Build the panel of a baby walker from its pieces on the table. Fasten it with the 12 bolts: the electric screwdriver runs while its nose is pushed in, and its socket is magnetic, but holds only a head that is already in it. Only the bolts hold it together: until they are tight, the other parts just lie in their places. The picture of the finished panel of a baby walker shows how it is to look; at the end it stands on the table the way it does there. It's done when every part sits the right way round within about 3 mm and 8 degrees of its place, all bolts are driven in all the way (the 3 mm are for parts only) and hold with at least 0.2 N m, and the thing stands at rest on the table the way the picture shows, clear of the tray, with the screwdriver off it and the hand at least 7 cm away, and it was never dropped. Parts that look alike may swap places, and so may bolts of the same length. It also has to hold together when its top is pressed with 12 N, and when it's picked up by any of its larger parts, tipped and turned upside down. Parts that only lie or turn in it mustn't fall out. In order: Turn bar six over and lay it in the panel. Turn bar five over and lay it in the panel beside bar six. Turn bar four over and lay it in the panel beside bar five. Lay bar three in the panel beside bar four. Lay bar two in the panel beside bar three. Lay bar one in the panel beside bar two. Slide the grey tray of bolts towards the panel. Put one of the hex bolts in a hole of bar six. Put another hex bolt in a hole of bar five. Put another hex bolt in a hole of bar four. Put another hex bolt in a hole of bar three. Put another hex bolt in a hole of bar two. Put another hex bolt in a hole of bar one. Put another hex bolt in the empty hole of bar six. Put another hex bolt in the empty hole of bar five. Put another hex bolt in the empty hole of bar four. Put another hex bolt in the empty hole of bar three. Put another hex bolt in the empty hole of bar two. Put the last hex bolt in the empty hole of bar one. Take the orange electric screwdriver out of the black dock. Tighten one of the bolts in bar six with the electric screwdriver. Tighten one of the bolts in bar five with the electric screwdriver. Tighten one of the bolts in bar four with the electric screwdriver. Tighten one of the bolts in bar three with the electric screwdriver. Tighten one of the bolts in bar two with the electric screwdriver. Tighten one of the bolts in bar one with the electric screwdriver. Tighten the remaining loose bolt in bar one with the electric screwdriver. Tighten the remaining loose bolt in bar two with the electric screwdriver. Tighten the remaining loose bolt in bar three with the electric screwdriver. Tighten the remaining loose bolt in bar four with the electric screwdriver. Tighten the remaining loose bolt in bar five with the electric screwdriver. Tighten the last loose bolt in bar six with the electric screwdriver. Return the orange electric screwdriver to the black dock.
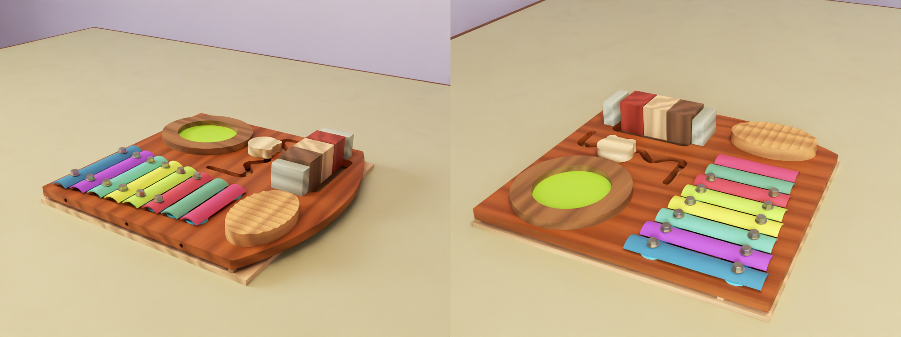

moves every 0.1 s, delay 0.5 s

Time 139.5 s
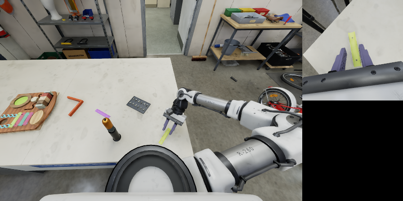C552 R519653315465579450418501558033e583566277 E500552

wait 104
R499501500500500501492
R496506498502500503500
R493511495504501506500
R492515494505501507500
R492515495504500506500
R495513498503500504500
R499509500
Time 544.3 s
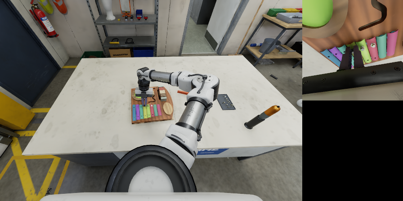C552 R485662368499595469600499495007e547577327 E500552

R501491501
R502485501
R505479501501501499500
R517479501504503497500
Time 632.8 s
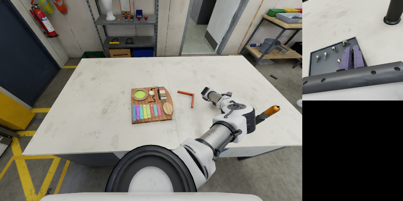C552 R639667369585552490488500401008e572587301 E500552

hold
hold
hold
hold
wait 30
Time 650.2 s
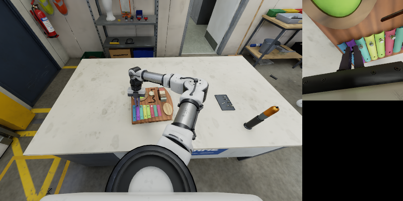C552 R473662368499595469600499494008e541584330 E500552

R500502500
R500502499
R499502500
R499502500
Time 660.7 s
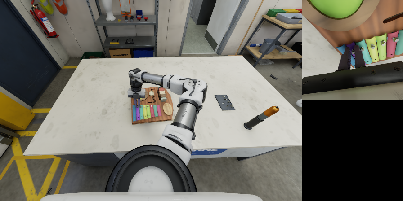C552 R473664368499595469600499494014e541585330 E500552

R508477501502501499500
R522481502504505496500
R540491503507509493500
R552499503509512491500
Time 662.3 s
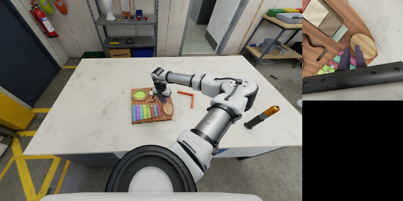C552 R525656371525597497584477452014e567566308 E500552

R557499503511513489500
R557499504511512489500
R557501504510512490500
R555502503510512490500
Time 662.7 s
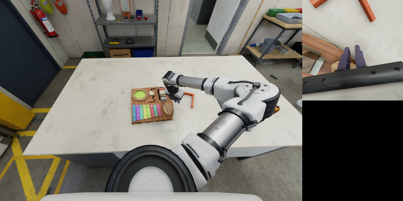C552 R549656371539592505571474434014e572563300 E500552

R554501502510512489500
R554500501511512489500
R555501501511512489500
R557500501510512490500
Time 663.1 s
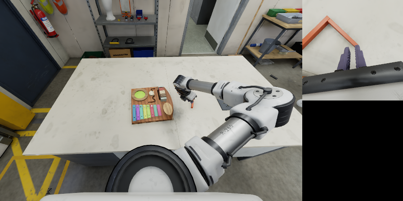C552 R576657373556582510551476417014e575563295 E500552

R556500501510512490500
R556499501510512489500
R555499500510512489500
R550503499509511491500
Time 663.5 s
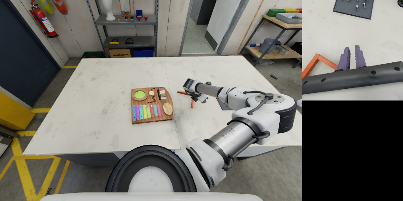C552 R596657373568573511534482408014e577567293 E500552

R541509499507508493500
R528513500504504496500
R516514501502501498500
R507511501
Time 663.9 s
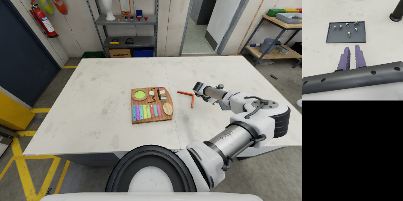C552 R620657374579560507515492401014e577574293 E500552

R502505500
hold
R500500500
hold
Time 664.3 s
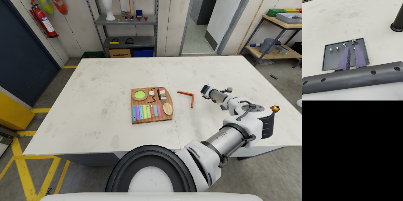C552 R636660373585553503504499400014e576582295 E500552

hold
hold
hold
hold
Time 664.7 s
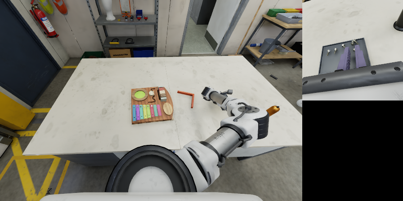C552 R637662373585553504505500400014e576583295 E500552

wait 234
R505502500
R511505501
R515508501
R516510501
R513509501
R509507501
R505505500
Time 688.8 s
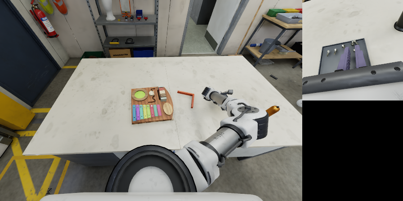C552 R639663373585553504505500400014e576584295 E500552

R503504500
hold
hold
R499500500500501500497
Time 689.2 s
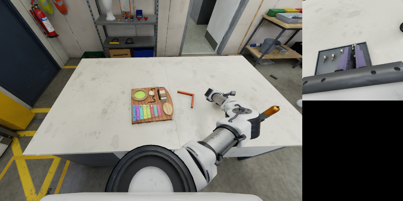C552 R644667374585553504505500400014e574588297 E500552

hold
R500500500500500500507
R502500500
R503500500
R503500501
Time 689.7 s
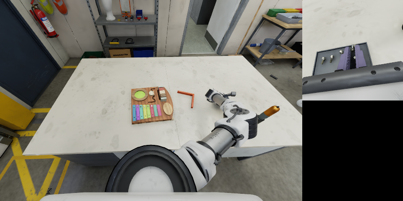C552 R645668374585553504505500400014e574589297 E500552

R502500501
hold
hold
R501501500500500500497
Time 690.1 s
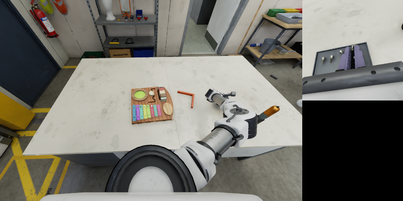C552 R645668374585553504504500400011e574590298 E500552

hold
R500501500500500500504
hold
hold
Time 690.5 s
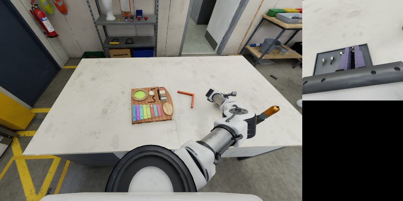C552 R646668374585553504504500400011e573590298 E500552

hold
hold
hold
hold
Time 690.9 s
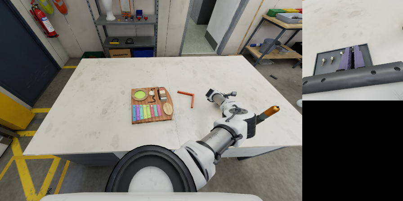C552 R646668374585552504504500400009e573590298 E500552

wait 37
R501499500
R501493500
R500484500
R497477500499499500500e505479496
R489476500498497502500
R472483500495493504500
R456492499491490506500
R447497498489488507500
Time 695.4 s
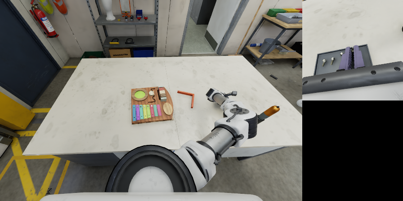C552 R646665374585553504504500400009e574588297 E500552

R445499498489487508500
R445500498489487508500
R445500499489487508500
R446499500489487508500e497481502
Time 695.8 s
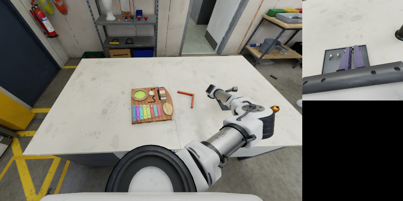C552 R635658374582557507514493401009e577577293 E500552

R446498500488487508500
R445499499488486508500
R445500498489486508500
R445500498489487508500
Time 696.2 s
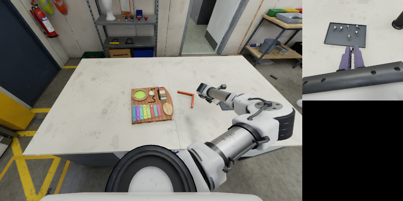C552 R612657373573567512534481408009e578569290 E500552

R445499499489487509500
R444500499489487509500
R444499498489487508500
R443498497489487507500
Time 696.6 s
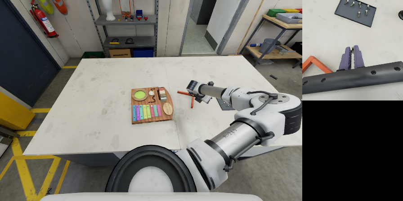C552 R590657373563577514553471420009e576562292 E500552

R443496497489486508500
R444497497489487508500
R444497498489487508500
R445498497489487508500
